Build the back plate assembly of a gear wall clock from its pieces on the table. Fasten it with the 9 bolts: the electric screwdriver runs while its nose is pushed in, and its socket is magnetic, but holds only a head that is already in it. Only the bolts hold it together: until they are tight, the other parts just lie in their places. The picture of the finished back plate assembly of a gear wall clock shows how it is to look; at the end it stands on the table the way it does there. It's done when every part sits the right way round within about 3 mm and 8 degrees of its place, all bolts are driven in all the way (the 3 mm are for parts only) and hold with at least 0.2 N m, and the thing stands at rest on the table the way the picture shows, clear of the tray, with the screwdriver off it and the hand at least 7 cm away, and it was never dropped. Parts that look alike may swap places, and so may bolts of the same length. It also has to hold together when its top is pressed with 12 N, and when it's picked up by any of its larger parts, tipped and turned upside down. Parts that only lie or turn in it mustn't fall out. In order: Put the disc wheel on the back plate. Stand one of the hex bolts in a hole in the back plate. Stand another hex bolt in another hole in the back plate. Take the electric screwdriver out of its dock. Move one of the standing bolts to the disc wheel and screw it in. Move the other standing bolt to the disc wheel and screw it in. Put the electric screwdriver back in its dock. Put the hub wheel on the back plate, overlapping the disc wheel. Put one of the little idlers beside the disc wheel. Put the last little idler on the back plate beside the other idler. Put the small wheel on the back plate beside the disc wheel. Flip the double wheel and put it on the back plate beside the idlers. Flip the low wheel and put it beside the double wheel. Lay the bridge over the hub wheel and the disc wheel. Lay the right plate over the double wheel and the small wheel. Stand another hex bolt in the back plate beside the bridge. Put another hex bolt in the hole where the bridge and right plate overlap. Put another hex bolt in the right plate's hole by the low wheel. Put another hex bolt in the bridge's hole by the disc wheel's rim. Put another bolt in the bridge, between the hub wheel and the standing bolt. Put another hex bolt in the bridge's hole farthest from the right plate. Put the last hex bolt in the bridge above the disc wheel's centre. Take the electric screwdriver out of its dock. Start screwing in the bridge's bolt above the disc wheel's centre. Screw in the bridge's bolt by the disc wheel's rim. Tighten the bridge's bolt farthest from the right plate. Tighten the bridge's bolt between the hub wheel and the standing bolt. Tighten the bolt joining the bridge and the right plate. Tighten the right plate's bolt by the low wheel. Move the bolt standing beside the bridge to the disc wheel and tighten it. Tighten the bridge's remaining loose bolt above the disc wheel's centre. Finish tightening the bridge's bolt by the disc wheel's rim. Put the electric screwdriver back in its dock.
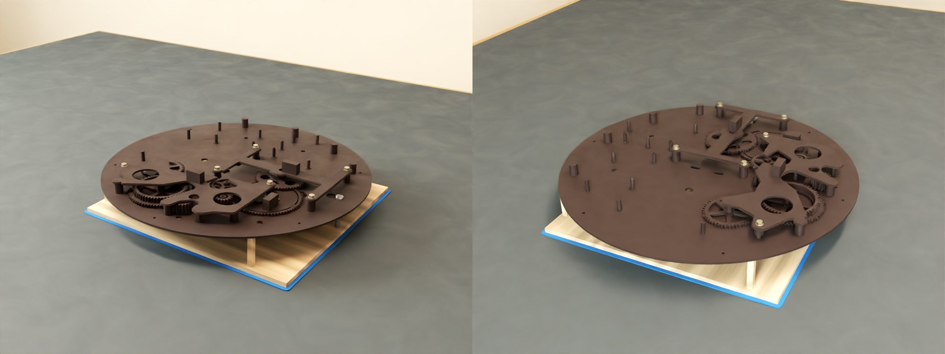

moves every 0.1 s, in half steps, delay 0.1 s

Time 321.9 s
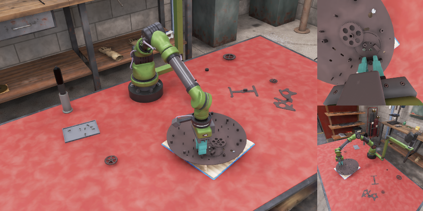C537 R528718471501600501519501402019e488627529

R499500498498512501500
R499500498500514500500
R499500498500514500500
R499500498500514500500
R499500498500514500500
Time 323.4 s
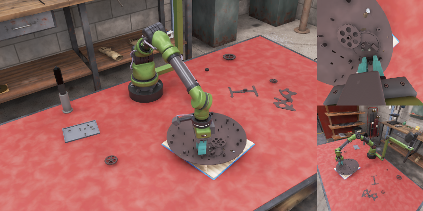C537 R527718471501600501511501401019e489627529

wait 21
R499500498500500500515
R499500498500500500506
hold
hold
hold
R500500500
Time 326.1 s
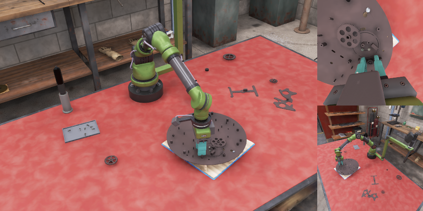C537 R527718471501600501511501401025e489627529

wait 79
R500496500
R500488500
R502476503500498500507
R503462512499494498500
R505458527499486498500
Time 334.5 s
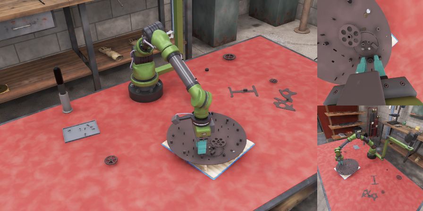C537 R527714471501600501513501401025e488625531

R507466550501476497500
R511478574501464494500
R512490591502454492500
R515498604505450492500
R513502607505448492500
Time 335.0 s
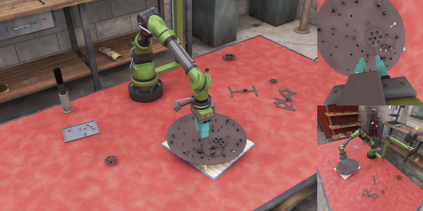C537 R530708490506600502543500410032e483613542

R511502609505448492500
R513500607506448494500
R513500607508448495500
R510500610508448495500
R511500611508450495500
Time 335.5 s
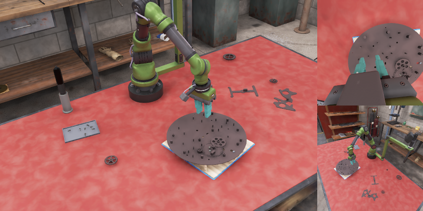C537 R534708523508599512584500446032e479606554

R513500607507452496500
R514500605506460499500
R513500607506472499500
R513502607504482500500
R513500607
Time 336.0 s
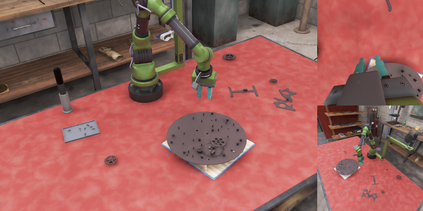C537 R538708552505598519597499476032e480602564

R513498607
R512498606
R511498604502500499500
R510498602
R510498602
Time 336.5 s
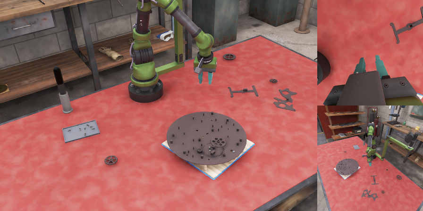C537 R541708579505598519597499476032e481599575

R514498602
R514498602
R514496602
R515496604
R514502605
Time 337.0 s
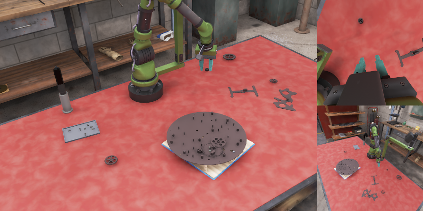C537 R545707607505598519597499476032e487600577

R514512602
R514524598
R512536582
R508548559
R505550535
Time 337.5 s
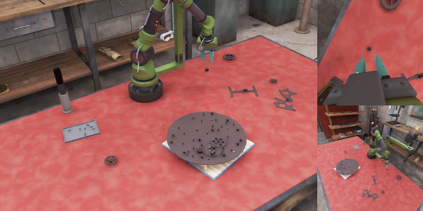C537 R548715634505598520597500477032e505606581

R503536517
R503520505
hold
hold
R500500500
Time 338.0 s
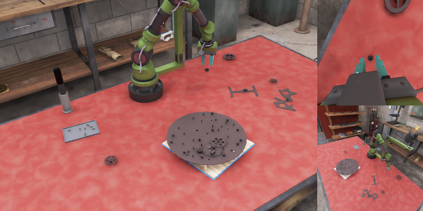C537 R549720636505598520597500476032e510609583

hold
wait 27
R499508498
R497516499
R497526499
R498532501
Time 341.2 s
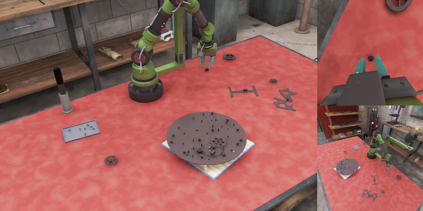C537 R549725636505598520597500476032e512610584

R498528501
R499518498
R499510498
hold
hold
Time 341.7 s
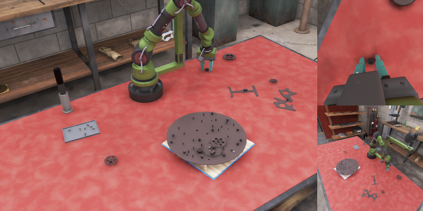C537 R548728636505598520597500476032e515612585

hold
hold
hold
R501498502
R501498502500500500468
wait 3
R500500500
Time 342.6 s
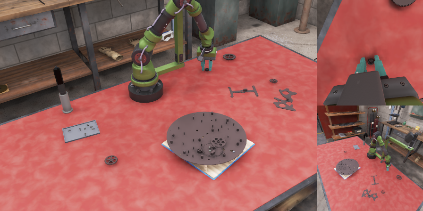C537 R549728636505598520597500476019e514612585

hold
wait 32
R500494500
R500486500
R501470494500504500500
R501456483500508500500
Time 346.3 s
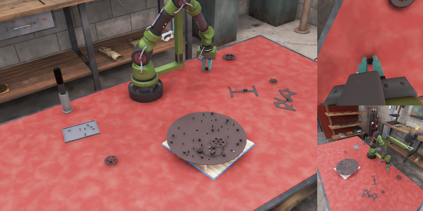C537 R549725636506598520597499475018e512610584

R495446458500516500500
R491440433500526500500
R487444411500532500500
R480456397499536503500
R478474393499540503500
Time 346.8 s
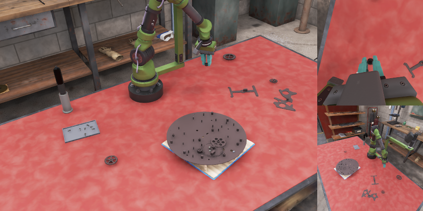C537 R546710616511598518588499452018e489600580

R480488397500542500500
R480498400500542500500
R478502398498540501500
R481500398498540501500
R484500399498542501500
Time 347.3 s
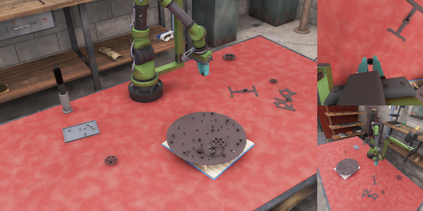C537 R540709585517598512559500420018e475598588

R485500396498540501500
R484498392500536500500
R484498392500528500500
R485498396498520501500
R486498398
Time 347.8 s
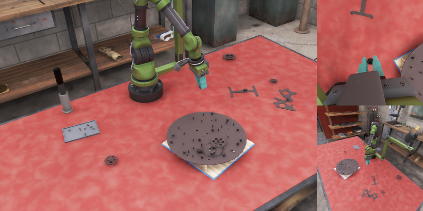C537 R535708559520598508537500407018e476598583

R485496396498504501500
R480498397
R475502396
R474502394
R475498393500500500500
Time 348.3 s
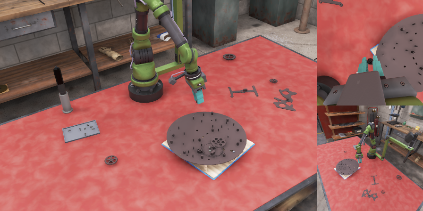C537 R529708530519598507535500406018e477600568

R479496395
R483496397
R483498397
R479500395500500500500
R477502396
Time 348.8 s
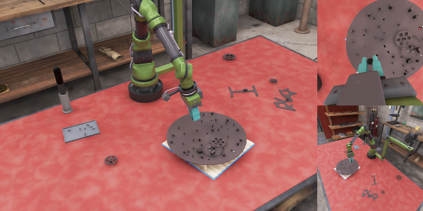C537 R523707502519598508535501407018e477607551

R478504398
R484504399
R486504402500500500500
R488512420
R487522442
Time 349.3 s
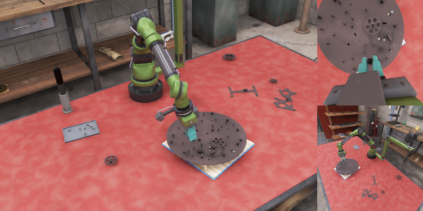C537 R518709476519598509536502407018e478619534

R491524463
R496522482
R500514496
hold
hold
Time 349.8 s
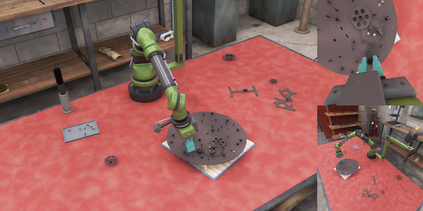C537 R517714471519598508535501406018e478624529

hold
R500500500
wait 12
R499504498
R497506499
R497504499
hold
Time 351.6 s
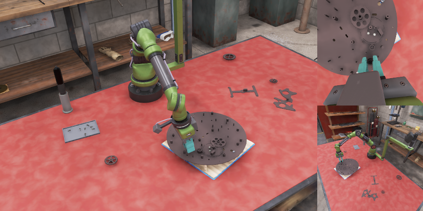C537 R517714470519598508535501407018e477624529

hold
hold
hold
hold
R501500502
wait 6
R500502500
R500506500
R500506500
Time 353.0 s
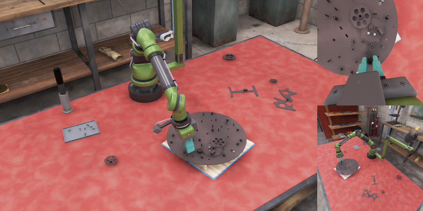C537 R517715471519598508535501407018e478624529

R500504500
hold
hold
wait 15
R500502500501500502500
R500506500
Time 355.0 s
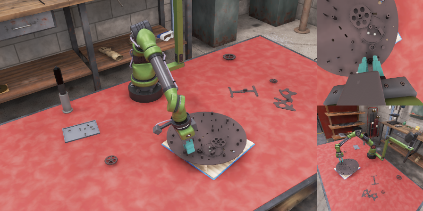C537 R517716471519598508535501407018e478624529

R499508498
R499510498
R499508498
R499504498500500500500
R499502498
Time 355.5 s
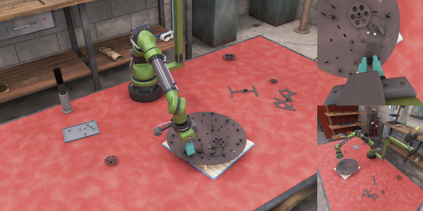C537 R517718471518598509535502407018e478625528

hold
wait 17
R499500498500500500514
R499500498500500500507
hold
hold
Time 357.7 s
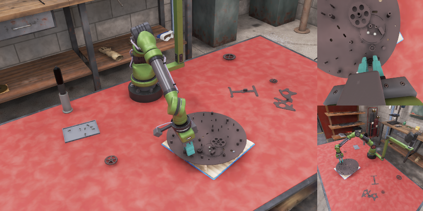C537 R517718470519598509535502407026e478626528

hold
hold
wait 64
R500498500
R500490500
R501478502500500500525
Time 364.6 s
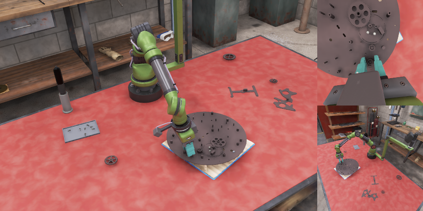C537 R517717470518598509535502407025e478625528

R507466507
R516462518
R531470537
R543482553
R553492566
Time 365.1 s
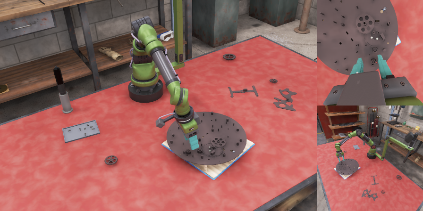C537 R522709476519598509535502407050e480619534

R561498575
R564500580
R564498580
R565500577
R567502576
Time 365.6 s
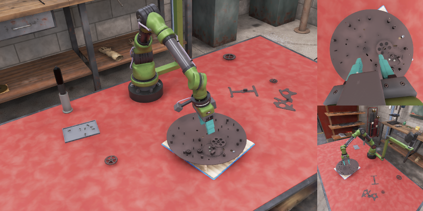C537 R539709497519598509535502406050e486613544

R567502576
R567500576
R568498575
R569496577
R569496577
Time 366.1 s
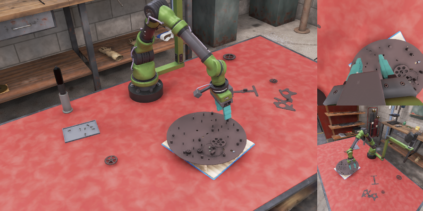C537 R558709518519598509535502406050e494611551

R570498579
R569500580
R566500579500500500500
R564500580
R565500582
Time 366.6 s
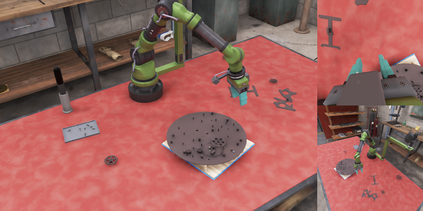C537 R577708540518598509535502406050e504613557

R564500583500502500500
R564500583499504498500
R569500580
R572500578499502498500
R571500576500504500500
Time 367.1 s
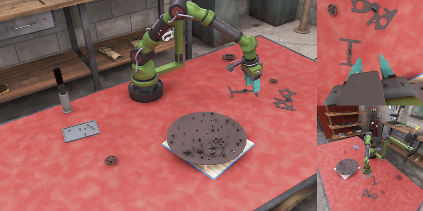C537 R595708562519598508533502406050e517618565

R567498576499504498500
R563498578
R564500583499502498500
R563504581500504500500
R559512576499504498500
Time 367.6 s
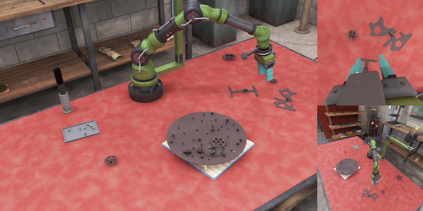C537 R615708586519598507530501405050e531628576

R559526572499502498500
R555540562499502498500
R542548544
R528546530
R514534515e514534500
